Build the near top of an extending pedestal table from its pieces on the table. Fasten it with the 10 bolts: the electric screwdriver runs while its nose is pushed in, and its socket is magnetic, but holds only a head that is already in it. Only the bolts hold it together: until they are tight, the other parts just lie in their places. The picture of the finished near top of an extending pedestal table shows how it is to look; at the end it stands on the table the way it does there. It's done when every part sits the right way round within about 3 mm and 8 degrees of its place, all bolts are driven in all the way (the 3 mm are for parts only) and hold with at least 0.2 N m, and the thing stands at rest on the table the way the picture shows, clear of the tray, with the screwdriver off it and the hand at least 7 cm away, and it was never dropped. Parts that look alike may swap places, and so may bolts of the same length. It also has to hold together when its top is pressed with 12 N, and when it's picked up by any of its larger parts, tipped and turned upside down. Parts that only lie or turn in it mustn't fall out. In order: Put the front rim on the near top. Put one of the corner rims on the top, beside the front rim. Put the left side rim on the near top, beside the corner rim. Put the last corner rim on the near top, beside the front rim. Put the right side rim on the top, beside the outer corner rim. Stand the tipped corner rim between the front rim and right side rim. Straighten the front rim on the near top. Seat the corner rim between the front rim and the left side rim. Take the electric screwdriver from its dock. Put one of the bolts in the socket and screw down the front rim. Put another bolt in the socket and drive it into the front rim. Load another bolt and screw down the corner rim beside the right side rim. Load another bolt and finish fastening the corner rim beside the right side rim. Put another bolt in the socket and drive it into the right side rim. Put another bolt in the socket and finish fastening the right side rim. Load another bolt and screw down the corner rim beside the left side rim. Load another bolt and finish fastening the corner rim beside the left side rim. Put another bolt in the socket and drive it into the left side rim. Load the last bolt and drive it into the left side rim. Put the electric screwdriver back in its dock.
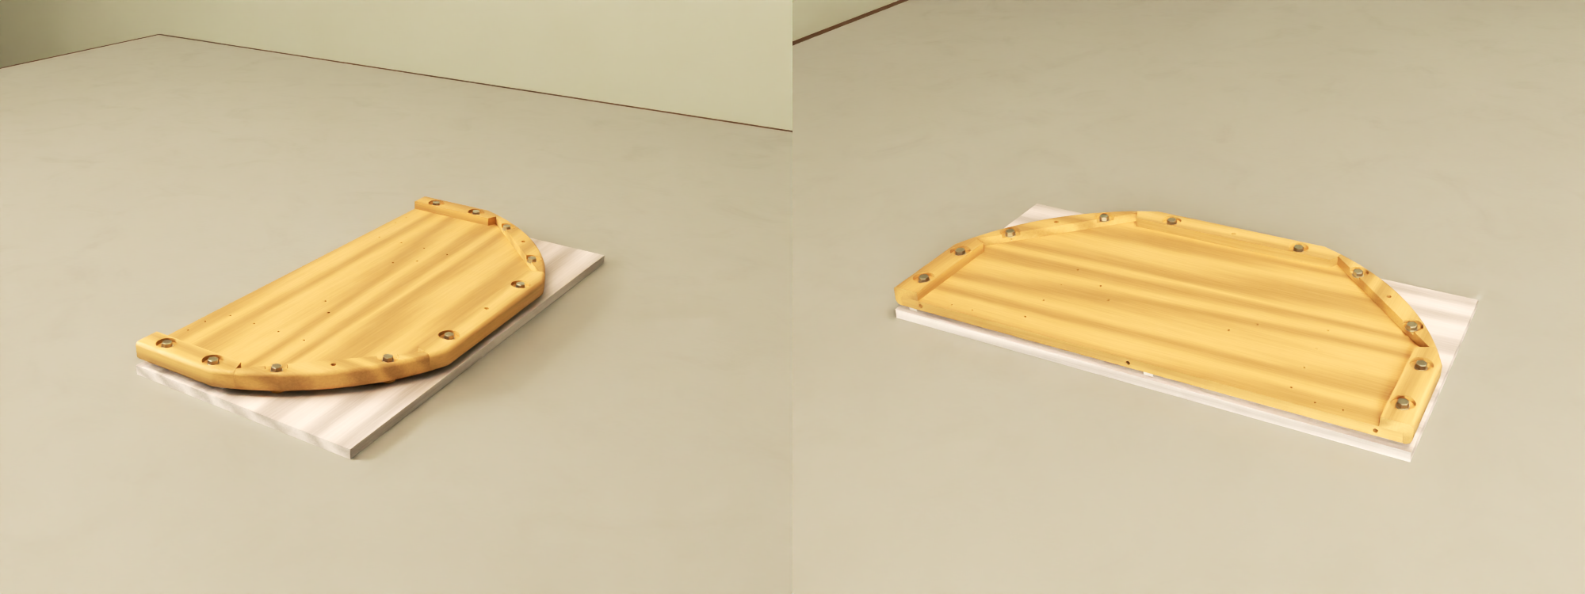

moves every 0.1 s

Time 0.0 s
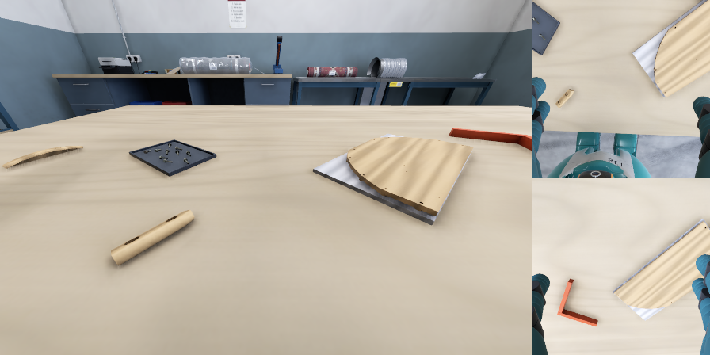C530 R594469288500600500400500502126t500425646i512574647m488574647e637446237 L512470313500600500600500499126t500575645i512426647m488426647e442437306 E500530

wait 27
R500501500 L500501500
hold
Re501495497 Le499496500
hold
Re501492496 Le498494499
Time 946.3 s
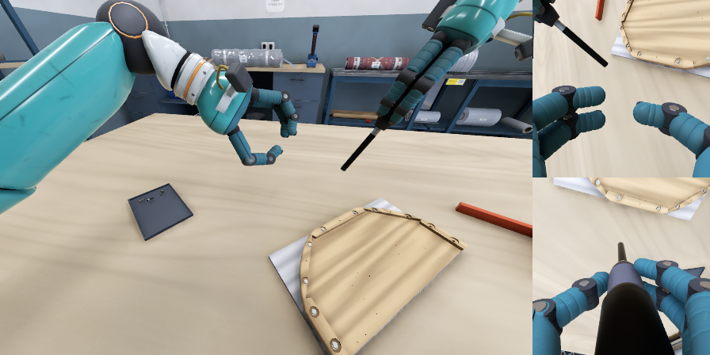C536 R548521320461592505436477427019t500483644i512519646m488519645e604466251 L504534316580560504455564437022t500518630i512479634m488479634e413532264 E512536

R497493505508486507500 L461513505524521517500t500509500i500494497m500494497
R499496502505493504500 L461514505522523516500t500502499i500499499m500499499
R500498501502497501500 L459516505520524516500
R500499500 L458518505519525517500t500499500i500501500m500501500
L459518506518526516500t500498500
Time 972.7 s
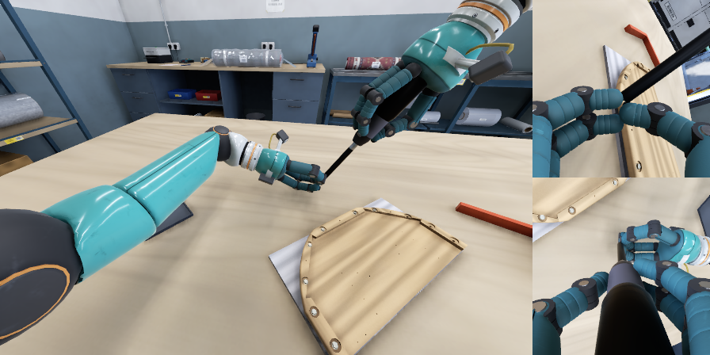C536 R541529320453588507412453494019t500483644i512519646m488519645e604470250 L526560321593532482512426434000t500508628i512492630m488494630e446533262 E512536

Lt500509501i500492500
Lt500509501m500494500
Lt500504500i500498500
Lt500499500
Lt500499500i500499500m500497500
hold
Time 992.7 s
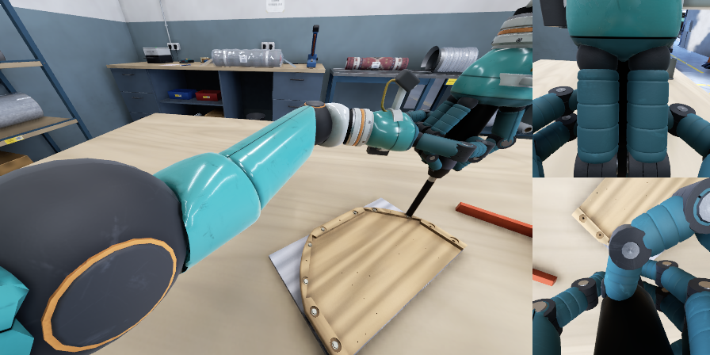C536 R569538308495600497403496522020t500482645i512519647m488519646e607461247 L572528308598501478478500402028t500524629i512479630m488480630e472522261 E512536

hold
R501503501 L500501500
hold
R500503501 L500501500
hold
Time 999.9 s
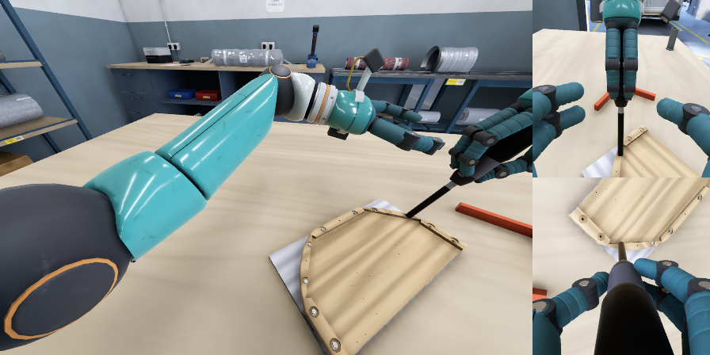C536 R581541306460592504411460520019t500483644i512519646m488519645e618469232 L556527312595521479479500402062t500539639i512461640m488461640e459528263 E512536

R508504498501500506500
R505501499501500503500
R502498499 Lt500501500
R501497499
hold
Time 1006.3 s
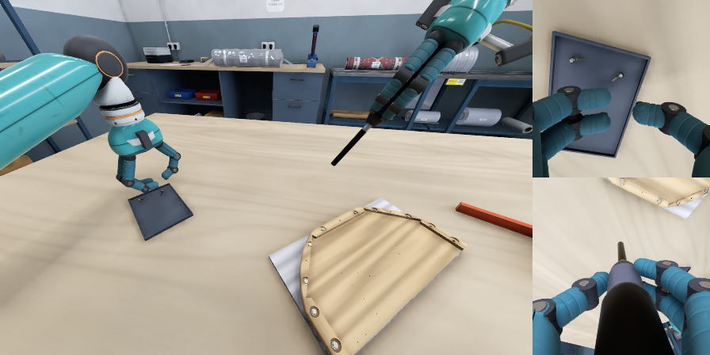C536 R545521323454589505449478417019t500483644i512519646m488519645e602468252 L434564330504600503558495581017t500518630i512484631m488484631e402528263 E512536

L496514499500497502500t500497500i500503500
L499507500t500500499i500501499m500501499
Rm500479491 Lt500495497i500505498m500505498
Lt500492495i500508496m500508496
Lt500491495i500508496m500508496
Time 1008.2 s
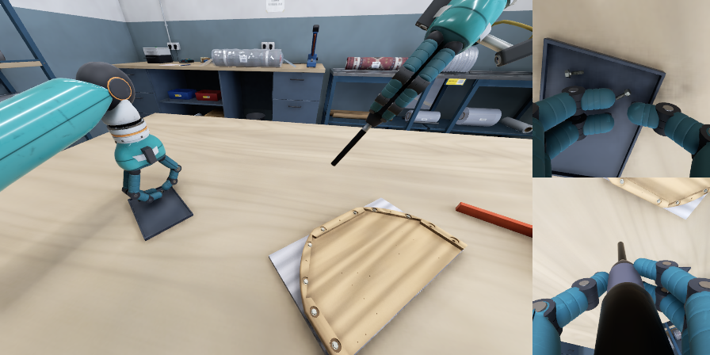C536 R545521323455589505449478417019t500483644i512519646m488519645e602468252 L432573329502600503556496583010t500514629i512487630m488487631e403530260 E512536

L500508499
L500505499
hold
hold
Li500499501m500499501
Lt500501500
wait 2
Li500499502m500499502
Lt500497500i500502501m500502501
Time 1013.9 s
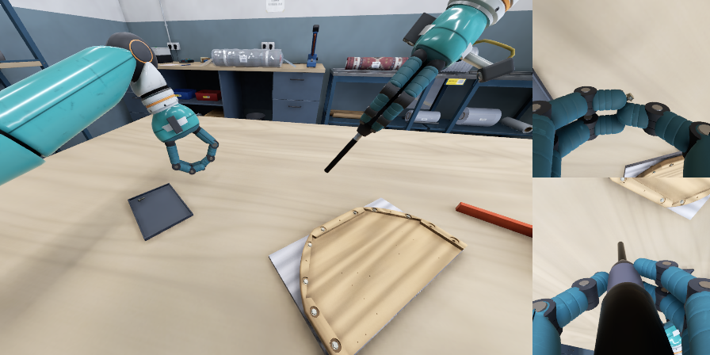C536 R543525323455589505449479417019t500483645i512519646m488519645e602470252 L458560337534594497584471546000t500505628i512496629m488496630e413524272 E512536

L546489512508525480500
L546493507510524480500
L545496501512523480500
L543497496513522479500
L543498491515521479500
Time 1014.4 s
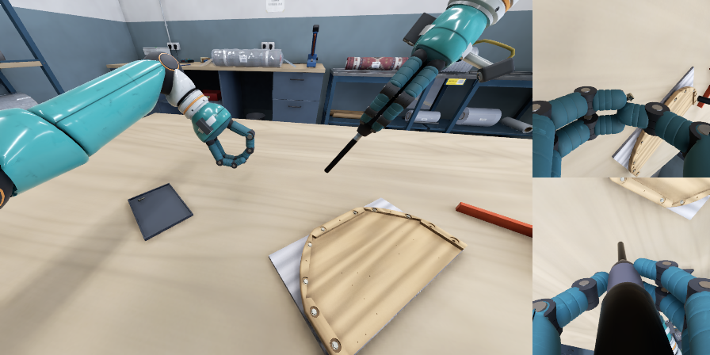C536 R542525323455589505449479417019t500483645i512519646m488519645e601470252 L487555339567574489573432494000t500505628i512496629m488496630e424523275 E512536

L542501485516520479500
L542504481517519478500
L543506480518517477500
L543506480520515478500
L541506480521513478500
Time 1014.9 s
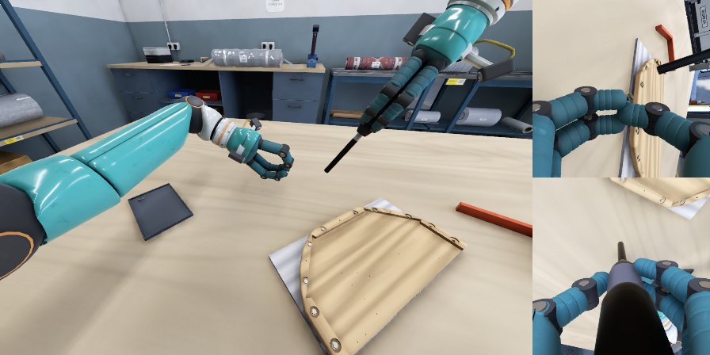C536 R543525323455589505449479417019t500483645i512519646m488519645e602470252 L509557329586548484536420453000t500505628i512496629m488496630e434530268 E512536

L538507483518510481500
L535509487512506487500
L527507492507503492500
L518505495
L510503498
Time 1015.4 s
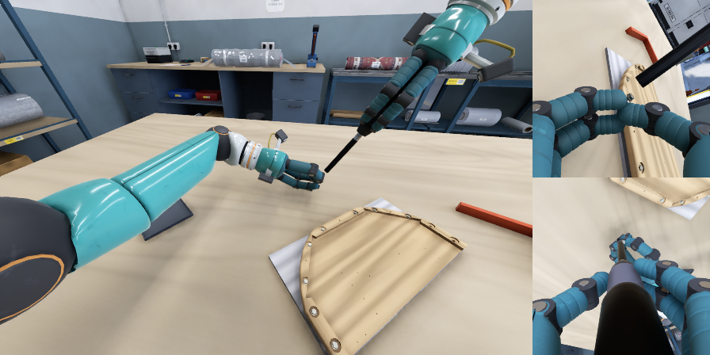C536 R542525323455589505449479417019t500483645i512519646m488519645e601470252 L526560323593531482512426434000t500505628i512496629m488496630e444532264 E512536

hold
L500500500501500500500
hold
hold
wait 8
R500500500499500500500
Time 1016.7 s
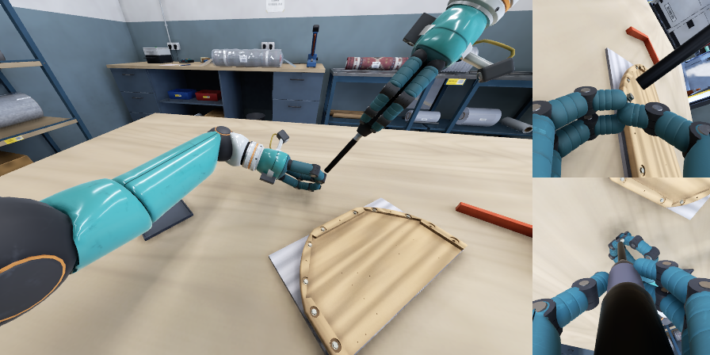C536 R543525323454589505449479417019t500483645i512519646m488519645e602470252 L527560323593531483512426434000t500505628i512496629m488496630e444532264 E512536

R500500499499499501500
R500501499498499501500
R501502499 L500499500
R499503499499499500500
R499502499
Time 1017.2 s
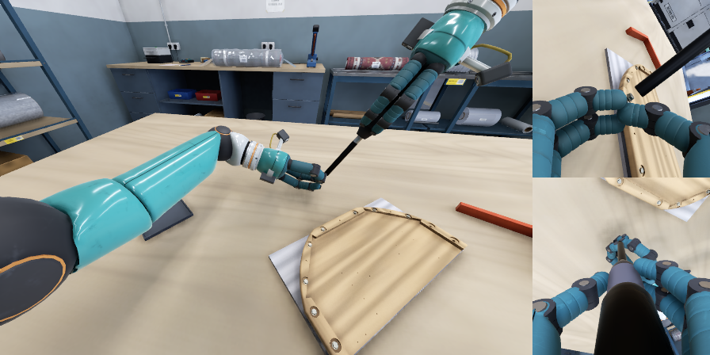C536 R543526322454589503450476417019t500483645i512519646m488519645e601471253 L527560323593531483512426434000t500505628i512496629m488496630e444532264 E512536

R499502500
R499501500
R499500500498504500500
R500499499495511501500
R500500499491519501500e502495499
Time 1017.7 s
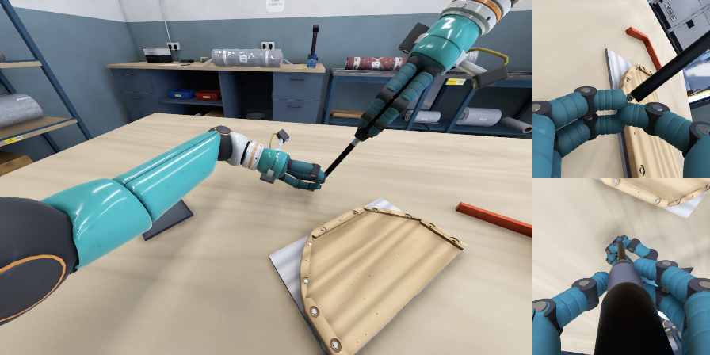C536 R542527322453588502444473421019t500483645i512519646m488519645e601472253 L527560323593531483512426434000t500505628i512496629m488496630e444532264 E512536

R501501500486526501500
R500500500484531502500
R500500499482535502500
R500500498482536502500e503493498
R500500498482536502500 Lm500501499
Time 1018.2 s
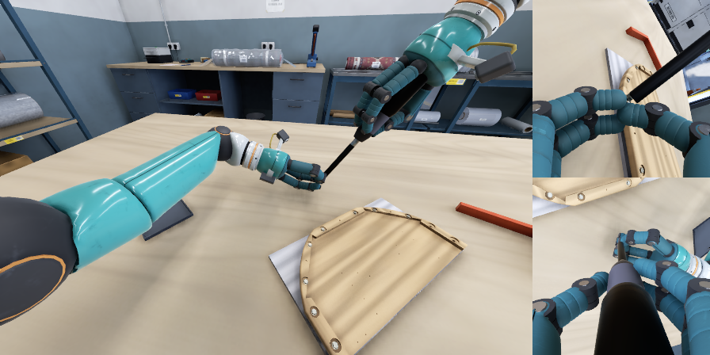C536 R542528322452588504414454477019t500483645i512519646m488519645e602469252 L527560323593531483512426434000t500505628i512496630m488496630e444532264 E512536

R500500499483533502500
R499500499485529502500
hold
R500499500503493500500e499498501
R500499501512477499500
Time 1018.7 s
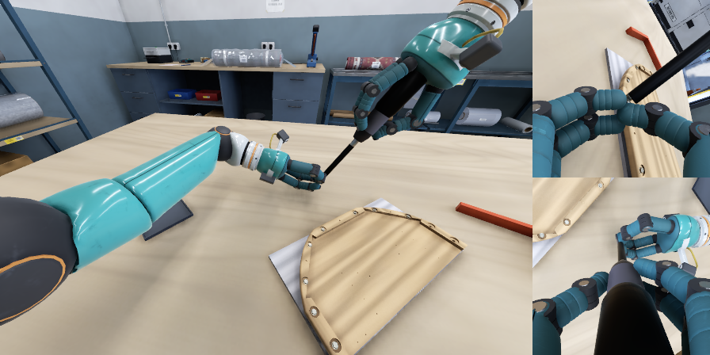C536 R542528322452587506415451519019t500483645i512519646m488519645e602467252 L527560323593531483512426434000t500505628i512496630m488496629e444532264 E512536

R500499501516468498500
R500500501518464498500
R499500501519463498500e496505503
R499500501519464498500
R498499501518464498500
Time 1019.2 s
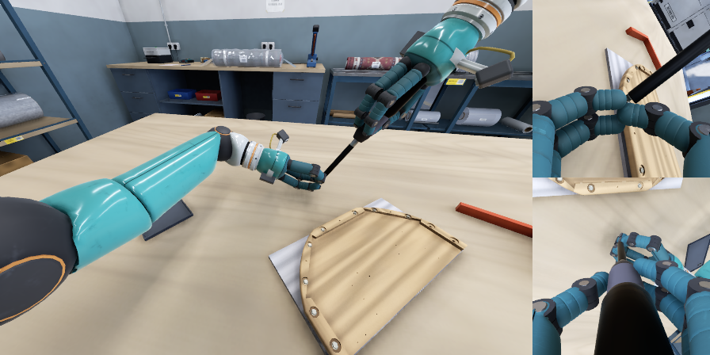C536 R542528322452588504426462444019t500483645i512519646m488519645e601471253 L527560323593531483512426434000t500505628i512496630m488496629e444532264 E512536

R498500500516467498500
R499500500513474498500e499501502
R500500499506488499500
R500500499496508501500
R500499500488522502500
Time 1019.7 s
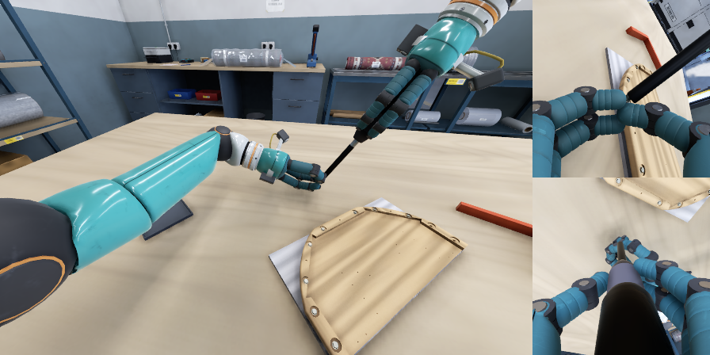C536 R541528322454589502450476417019t500483645i512519646m488518645e601471253 L527560323593531483512426434000t500505628i512495630m488496629e444532264 E512536

R500501499484529502500
R500501499483532502500e502495498
R500501499483534502500
R499501499484532502500
R499502499485528502500 Lt500499500
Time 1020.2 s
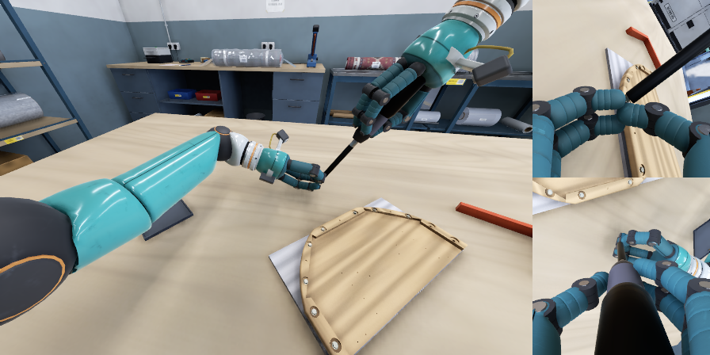C536 R542529322452588504416456468019t500483645i512519646m488518645e602470252 L526560323593531483512426434000t500505628i512495630m488496629e444532264 E512536

R499501499489519502500
R499500499495508501500 Li500503499
Lt500498500
hold
Lt500498499
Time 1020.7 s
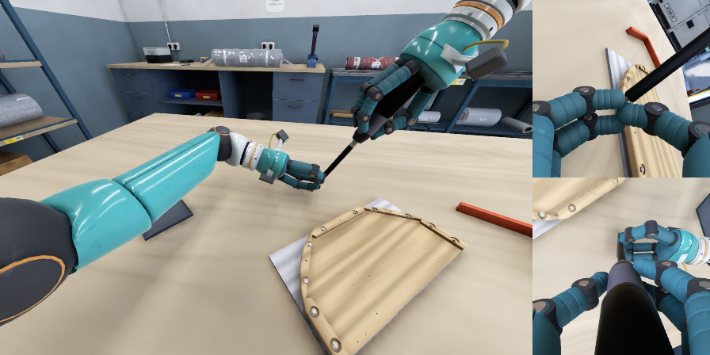C536 R542529322452587505412452494019t500482645i512518646m488518645e602469252 L526560323593531483512426434000t500505628i512495630m488496629e444532264 E512536

Li500504498m500502499
Lt500497498i500505497m500503499
hold
Lt500496498i500506497
R499500500501498500500 Lm500504498
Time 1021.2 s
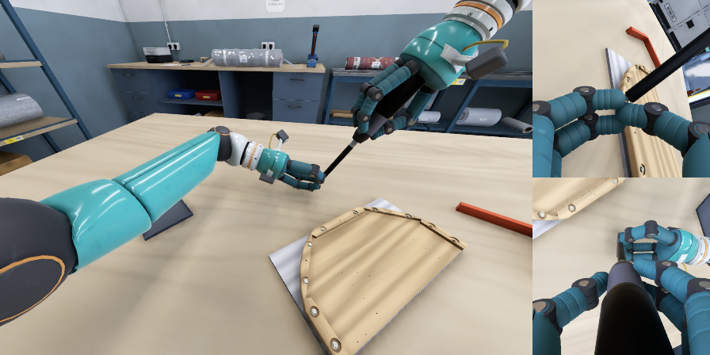C536 R542529322452587505412452494019t500483645i512518646m488518645e602469252 L526560323593531483512426434000t500504628i512495630m488497630e444532264 E512536

R499500500507485500500e498499501
R499500500515470499500 Lt500495497i500507496
R498500500519461498500 Lm500504498
R498500500521457498500
R498500501521457498500e496505503
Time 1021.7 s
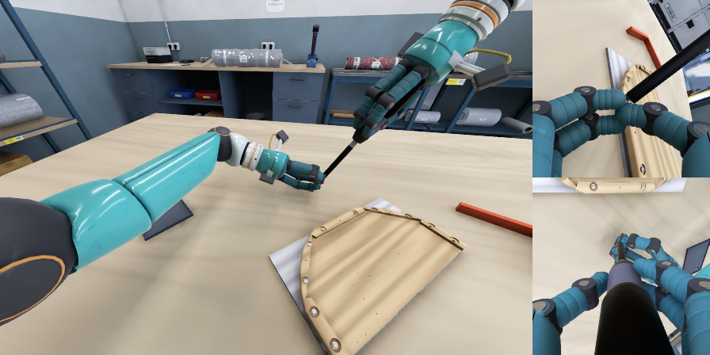C536 R541529322452588503425461446019t500483645i512518646m488518645e601471253 L526560323593531483513426434000t500504628i512495630m488497629e444532264 E512536

R498500501518464498500
R498501500505490500500
R499501500490519501500
R500502499481536502500e502495499 Lt500495497
R500502499479541503500
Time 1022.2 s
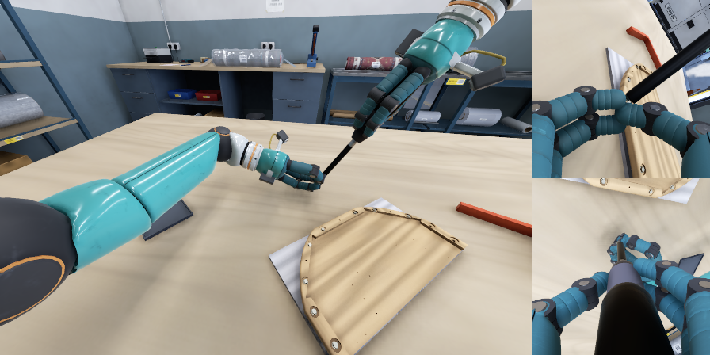C536 R541528323453588503434467432019t500483645i512519646m488518645e600471253 L526560323593531483513426434000t500504628i512495630m488497629e444532264 E512536

R500501499486527502500
Li500507496
R499501500499501500500 Lm500505497
hold
hold
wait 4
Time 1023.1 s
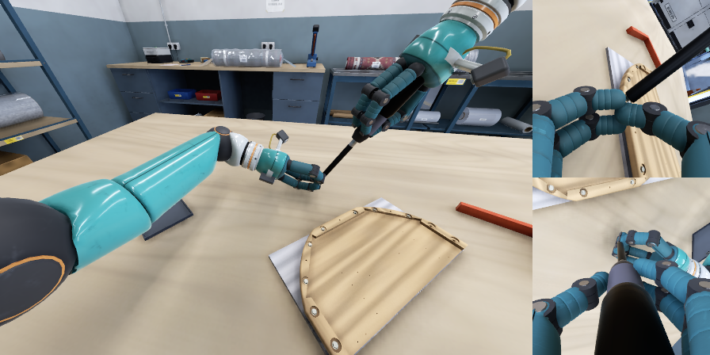C536 R541529323452588504418457464019t500483645i512519646m488518645e601470253 L526560323593531483513426434000t500504628i512495630m488497629e444532264 E512536

R501498499
R503494498
R504493499503495500500 Lt500496497m500503498
R506495500506490500500 Lt500499499i500504498m500501499
R509499500510482498500 Lm500501500
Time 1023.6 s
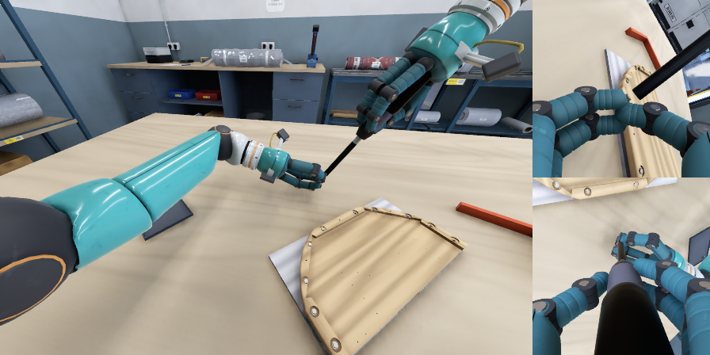C536 R543527322452588504421458455019t500483645i512519646m488518645e602470252 L527560323593531483512426434000t500504628i512496630m488497630e444532264 E512536

R510500500514474497500e503501497
R509501499515474498500 L500501499i500502499
R508501499512478498500
R505501499509485498500
R502500500506491499500
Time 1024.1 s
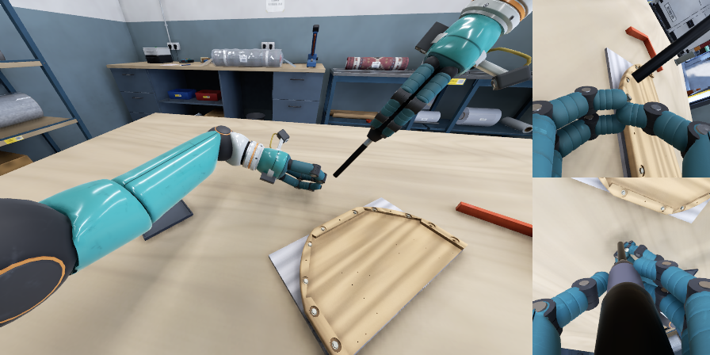C536 R547527322454589505444475421019t500483645i512519646m488518645e604471250 L527560323593531483512426434000t500505629i512496630m488497630e444532264 E512536

R501500500502495500500
R501499500
hold
hold
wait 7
R499499500
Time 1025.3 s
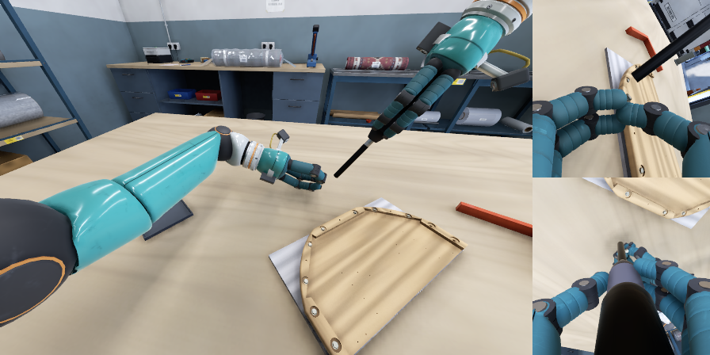C536 R548528322454589505449478417019t500483645i512519646m488518645e604472250 L527560323593531483512426434000t500505629i512496630m488497630e444532264 E512536

R497498500
R493497501
R490496502
R488495502e494495505
R491496501
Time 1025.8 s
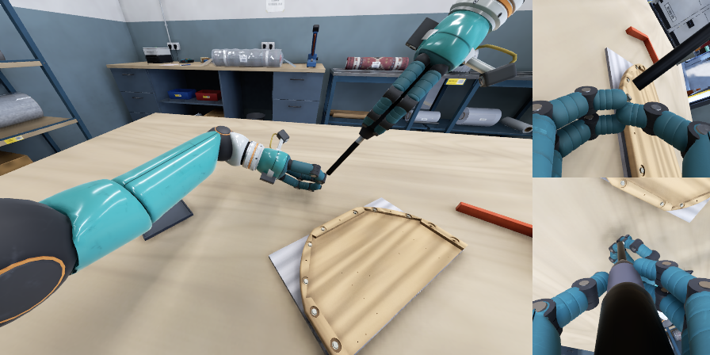C536 R543526323454589505449478417019t500483645i512519646m488518645e602471252 L527560323593531483512426434000t500505629i512496630m488497630e444532264 E512536

R494497501
R497499500 L500500500
hold
hold
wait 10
R500500499
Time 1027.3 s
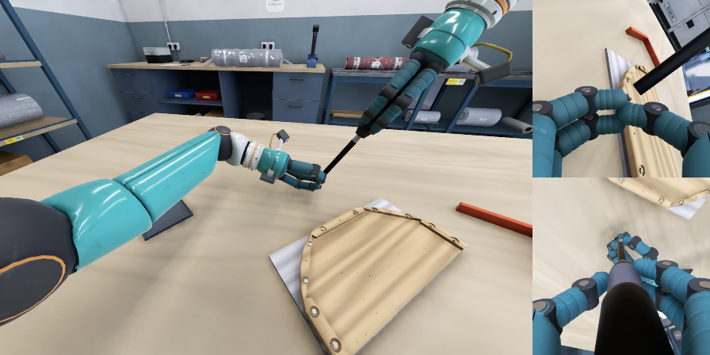C536 R542526323454589505449478417019t500483645i512519646m488518645e601470253 L527560323593531483512426434000t500505629i512496630m488497630e444532264 E512536

R501501499
R502502499
R502502498
R501502499
R500502500
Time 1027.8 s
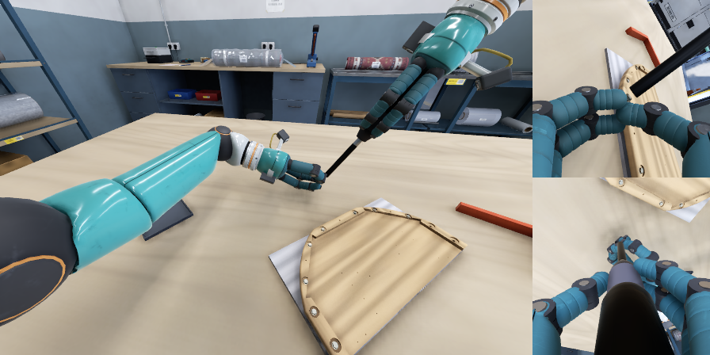C536 R543528322454589505449478417019t500483645i512519646m488518645e602471252 L527560323593531483512426434000t500505629i512496630m488497630e444532264 E512536

R499501500
R499501500
R499500500497505500500
R500500499494512501500
R500499499490520502500
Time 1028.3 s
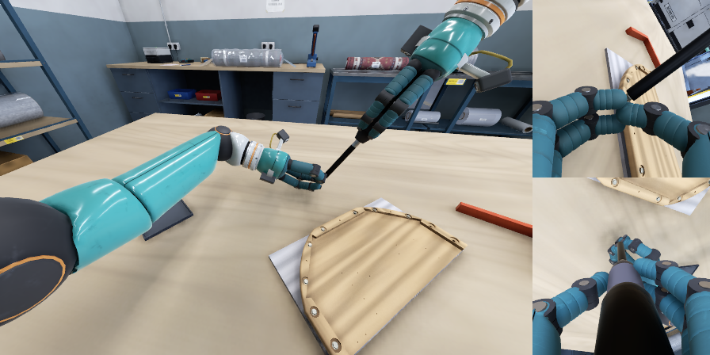C536 R542528322453588505439472425019t500483645i512519646m488518645e602472252 L527560323593531483512426434000t500505629i512496630m488497630e444532264 E512536

R500500499486527502500e501495499
R500500500483532503500
R501500499482535503500
R501501499482536503500e504494497
R501500498482536503500
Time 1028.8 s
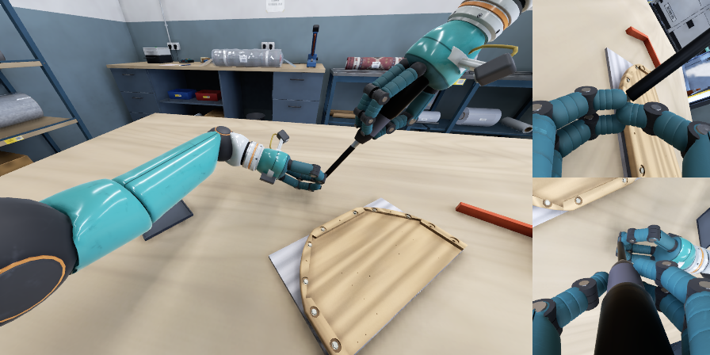C536 R542529322452587506414454480019t500483645i512519646m488518645e603469251 L527560323593531483512426434000t500505629i512496630m488497630e444532264 E512536

R500499498483533502500
R500499499486527502500
R500500500495510501500
R500500500505490499500
R500500500513475498500e498502502
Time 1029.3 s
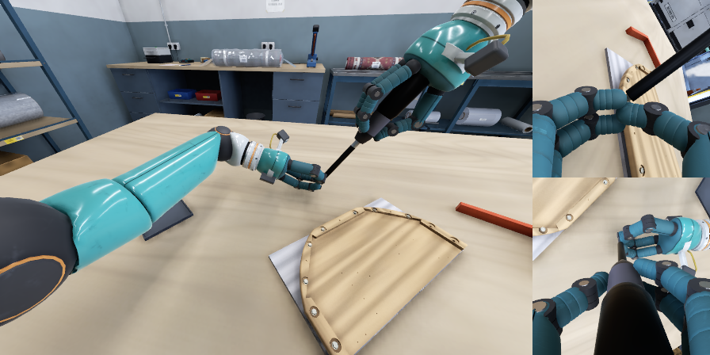C536 R542529321452587508414451513019t500483645i512519646m488518645e604468250 L527560323593531483512426434000t500505629i512496630m488497630e444532264 E512536

R500500501517467497500
R499499501518464497500
R499500501518463497500
R499500501518463497500e496503503
R499499501518464496500 L500500500
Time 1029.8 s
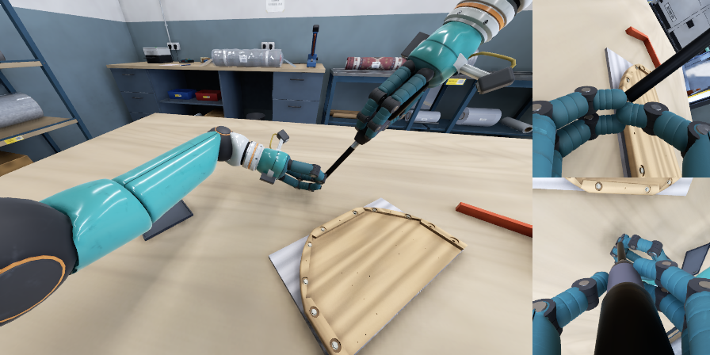C536 R542529322452588505427464442019t500483645i512519646m488518645e602471252 L527560323593531483512426434000t500505629i512496630m488497630e444532264 E512536

R499499501516469497500 L500500500
R499500500512475498500
R500500499504492499500
R500500499494512501500m500480492
R500501499487525502500e502495499
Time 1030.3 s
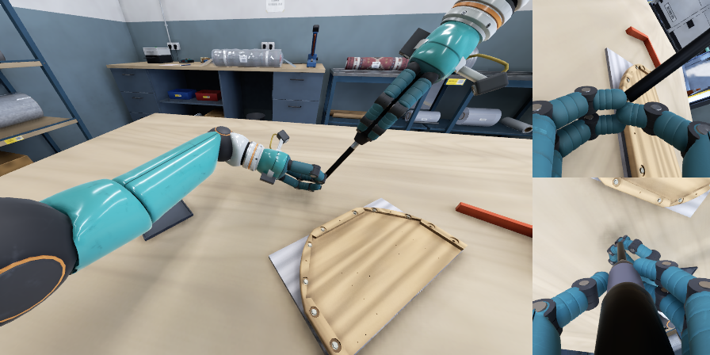C536 R542529322453588505440472425019t500483645i512519646m488518645e602473252 L527560323593531483512426434000t500505629i512496630m488497630e444532264 E512536

R500501499485530502500
R500501499483532502500
R501500500483533503500
R501500500484531503500e502494498
R500500499486527502500
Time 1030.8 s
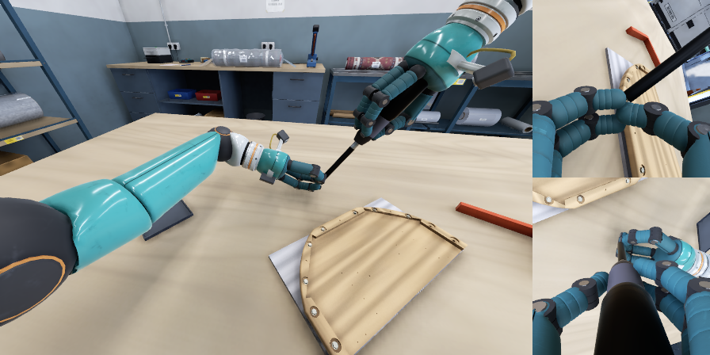C536 R542529322452587506414455476019t500483645i512519646m488518645e603470251 L527560323593531483512426434000t500505629i512495631m488497630e444532264 E512536

R499500500491518501500
hold
hold
R500500500500500500500
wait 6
Lt500499499i500502499m500501499
R499499500 Lt500501500i500501500m500501500
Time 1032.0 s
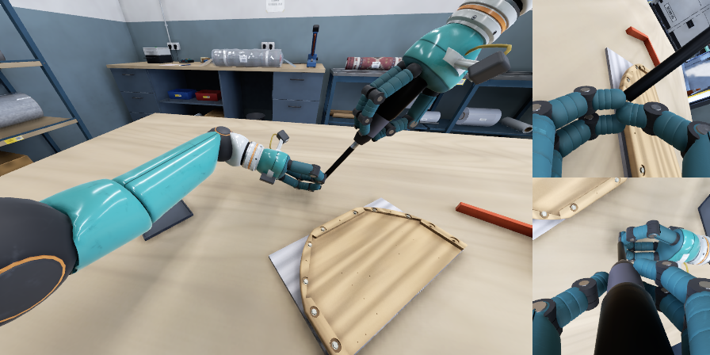C536 R542529322452587507412452494019t500483645i512519646m488518645e603469251 L527560323593531483512426434000t500505629i512495631m488497630e444532264 E512536

Lt500502500i500498500m500498500
Lt500503500i500497500m500497500
Lt500504500i500495500m500495500
Lt500508501i500493500m500492500
Lt500509501i500493500
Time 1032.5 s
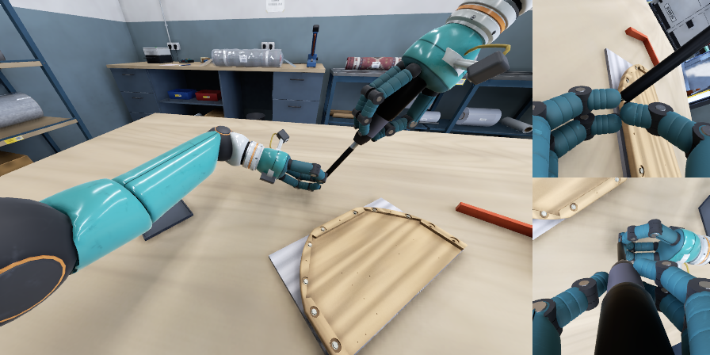C536 R542529322452588507412452494019t500483645i512518646m488518645e603469251 L527560323593531483512426434000t500508629i512492631m488493630e444532264 E512536

Lt500508501i500496500
Lt500504500
R501499500 Lt500499500
Lt500501500i500498500m500497500
Lt500501500
Lt500501500
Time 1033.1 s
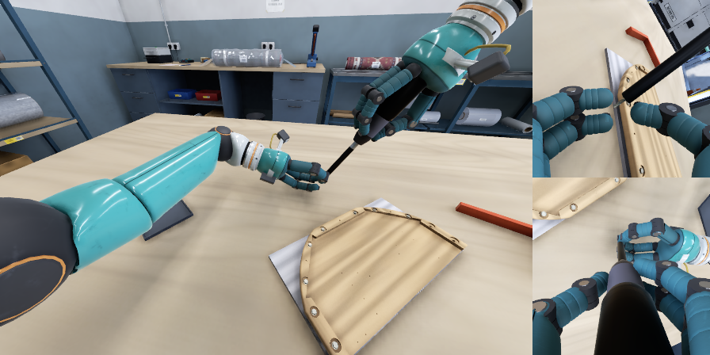C536 R542529322452587507412452494019t500483645i512519646m488518645e603469251 L527560323593531483512426434013t500516629i512485631m488486630e444532264 E512536

R502497499
R503495499
R503493499
R503493498
R503493499
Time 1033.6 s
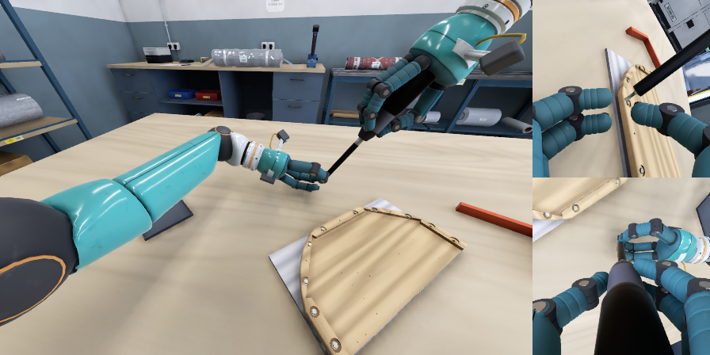C536 R543527321452587507412452494019t500483645i512519646m488518645e604468250 L527560323593531483512426434015t500516629i512485631m488485630e444532264 E512536

R502495500
hold
hold
hold
hold
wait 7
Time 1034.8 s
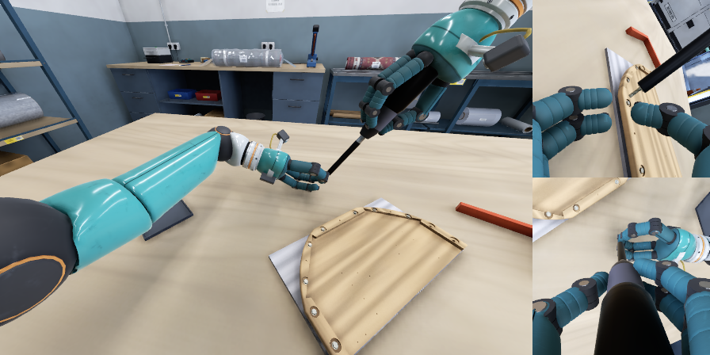C536 R544526321452587507412452494019t500483645i512519646m488518645e604468250 L527560323593531483512426434015t500516629i512485631m488485630e444532264 E512536

hold
hold
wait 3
R502497500 L497499500
R506492499 L490497501
R513490494501498496500 L486492500502500500500t500502500i500498500m500498500
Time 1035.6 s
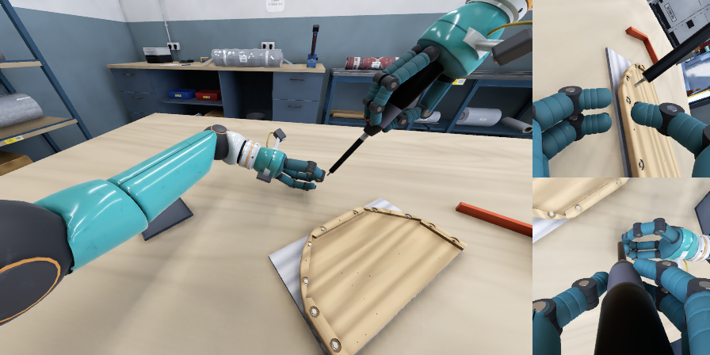C536 R545525321452587507412452494019t500483645i512519646m488518645e605467250 L525560323593531483512426434015t500516629i512485631m488485630e443533264 E512536

R523494484501495488500 L489483495506499499500
R532498475501492482500e512480486 L500476487512497498500t500507500i500493500m500493500
R537501471501490480500 L516471478518495497500
R539503471500490479500 L527468472522495497500t500506500i500494500m500494500
R539505471499490479500e510484486 L530468469523494498500t500507501i500493500m500493500
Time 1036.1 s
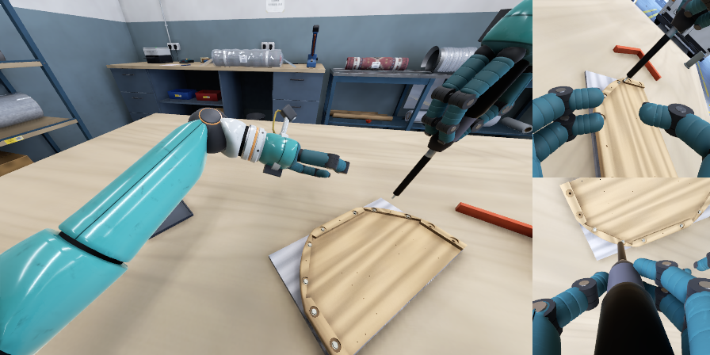C536 R565525306485599503404486478019t500483645i512519646m488518645e611458242 L530545313595531500516450415029t500524629i512477631m488478630e441541251 E512536

R533507476498491482500 L530468468523494499500i500495500
R522514484498494488500 L529468468523494499500t500509500i500491500m500491500
R511517492499497494500 L530468469523494500500t500504500i500496500m500496500
R504515497 L532469470522494502500t500507504i500490507m500490507
R500509500 L531473475519494502500t500503501i500496501m500496502e516500484
